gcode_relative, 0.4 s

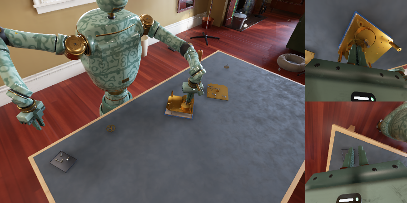R 228 -556 155, 0 0 -100, -57 82 0, 14. L 542 191 91, -10 -2 -100, -61 -79 8, 3. Base. Camera 1038 -549 866, -55 49 -68, 67 75 0

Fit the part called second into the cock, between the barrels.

T2 G91 G1 X5.0 Y3.3 Z7.0 A-2.7 B1.8 C-8.3 S0.1
